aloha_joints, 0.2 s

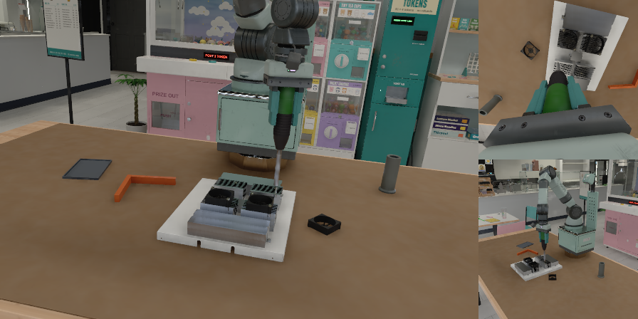R joints 24 33 53 121 -38 44 -146, 376 93 238, 0 0 -100, 34 -94 0, 37. Camera 1210 152 428, -93 -17 -33, -20 98 7
[0.417, 0.575, 0.919, 2.119, -0.671, 0.765, -2.554, 0.39]

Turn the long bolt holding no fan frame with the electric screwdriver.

[0.437, 0.555, 0.945, 2.113, -0.645, 0.787, -2.574, 0.00]
